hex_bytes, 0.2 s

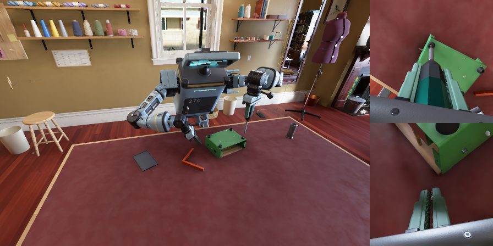R 97 669 883, 62 79 1, 2 0 -100, 6. L 361 437 836, 0 100 1, -74 0 -67, 31. Base. Camera 688, 0 51 86, 100 0 0

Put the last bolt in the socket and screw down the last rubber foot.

78C7E578F88D7A5723F72800800800800800800DC8800800800
